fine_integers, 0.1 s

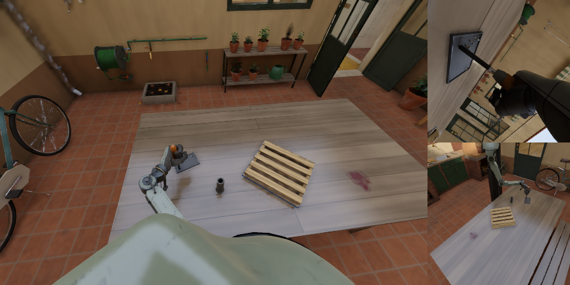R 312 540 154, 97 -24 -6, 24 97 -5, 0, tips 44 76 123, 27 50 77, 7 48 77, -13 45 71. Base. Head 50 50. Camera 80 59 845, 41 49 -77, 76 -64 0
31206,54045,15403,1622,16228,-2226,0,4378,7590,12270,2707,4957,7737,709,4840,7725,-1342,4505,7086,0,0,0,8706,8722

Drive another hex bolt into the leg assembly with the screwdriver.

31344,54453,15388,1195,16250,-1825,0,4285,7768,12154,2771,5642,7129,669,5352,7345,-1358,4618,6899,0,-3,-1,8679,8725
